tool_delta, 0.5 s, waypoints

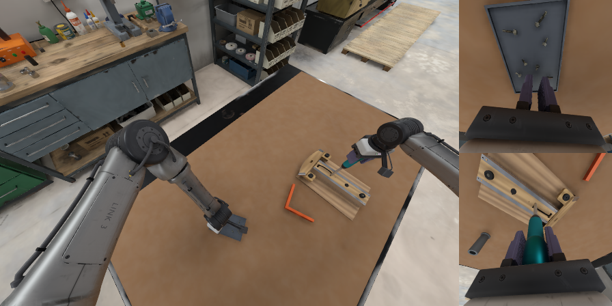R 503 538 287, -1 100 1, -100 -1 -1, 34. L -39 728 79, 0 100 0, -56 0 -83, 14. Base. Head 0 60. Camera 765, 0 87 50, 100 0 0

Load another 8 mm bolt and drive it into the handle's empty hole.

R500499499501501500466 L500500500500500500500 B500500500
